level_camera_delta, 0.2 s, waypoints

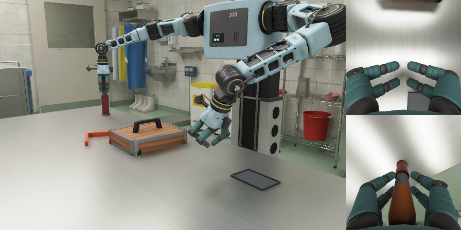R -382 219 1674, 0 100 3, -17 -3 98, 29, tips 19 -23 131, 19 22 131, -19 22 131, -19 -22 131. L 95 286 876, -26 91 32, 78 0 63, 12, tips 19 14 109, 19 -14 109, -19 -14 109, -19 14 109. Base. Camera 366, 0 22 98, 100 1 0

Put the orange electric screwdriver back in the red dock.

R500497501500500500521t500490500i500511500m500511500r500489500 L499500500500500500499t500500500i500500500 B500500500
